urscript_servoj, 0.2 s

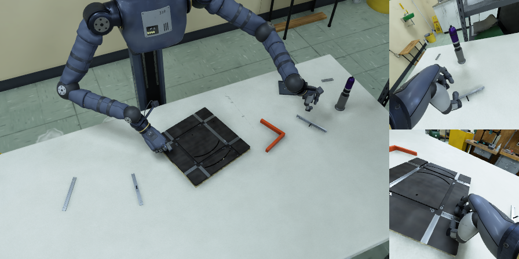R joints 7 39 -40 110 30 -46 38, 432 -108 15, -8 36 -93, 97 24 1, 10, tips 18 29 105, 18 64 107, 7 44 66, -10 41 58, -22 41 53. L joints 44 48 -46 70 22 -97 133, 564 548 106, 28 14 -95, 44 -90 -1, 13, tips 17 -27 107, 17 -67 108, 6 -43 74, -9 -40 66, -21 -39 60. Torso joints 736. Base. Camera 1426 -424 1369, -58 27 -77, 41 91 0
servoj([0.1218, 0.6742, -0.6990, 1.9170, 0.5286, -0.8049, 0.6646]) # right
rq_move(228) # right
set_thumb([0.018, 0.029, 0.105]) # right
set_index([0.018, 0.064, 0.107]) # right
set_middle([0.007, 0.044, 0.066]) # right
set_ring([-0.010, 0.041, 0.058]) # right
set_little([-0.022, 0.041, 0.053]) # right
servoj([0.7640, 0.8457, -0.8027, 1.2228, 0.3777, -1.6851, 2.3179]) # left
rq_move(221) # left
set_thumb([0.017, -0.027, 0.107]) # left
set_index([0.017, -0.067, 0.108]) # left
set_middle([0.006, -0.043, 0.074]) # left
set_ring([-0.009, -0.040, 0.066]) # left
set_little([-0.021, -0.039, 0.060]) # left
set_torso([0.736])
set_base([0.000, 0.000, 0.0000])

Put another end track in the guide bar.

servoj([0.1219, 0.6721, -0.7022, 1.9093, 0.5299, -0.8024, 0.6615]) # right
rq_move(230) # right
set_thumb([0.017, 0.031, 0.105]) # right
set_index([0.018, 0.063, 0.106]) # right
set_middle([0.007, 0.044, 0.073]) # right
set_ring([-0.010, 0.040, 0.065]) # right
set_little([-0.021, 0.039, 0.058]) # right
servoj([0.7656, 0.8440, -0.8033, 1.2200, 0.3771, -1.6850, 2.3168]) # left
set_index([0.017, -0.066, 0.108]) # left
set_base([0.000, 0.000, -0.0002])
